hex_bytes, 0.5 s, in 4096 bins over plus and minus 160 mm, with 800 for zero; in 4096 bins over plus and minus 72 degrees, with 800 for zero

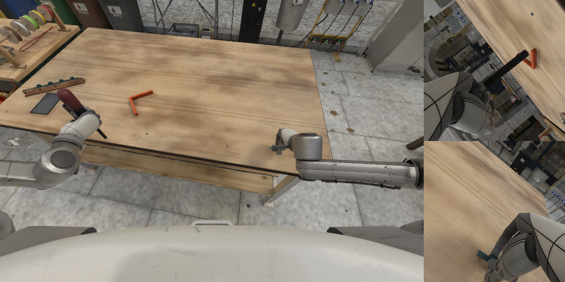R 289 654 370, 0 100 0, 13 0 99, 0, tips 18 41 122, 19 61 124, 7 48 70, -11 45 62. L -458 441 390, -71 7 70, -70 -12 -70, 0, tips 23 -68 113, 22 -45 68, 6 -43 69, -11 -41 63. Base. Head 0 58. Camera 681, 0 85 53, 100 0 0

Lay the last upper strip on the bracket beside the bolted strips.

8027FD745800800800FFF800800800800800800800800800800800800800800800800800800FFF8008008008008008008008008008077F57F4800800800800800
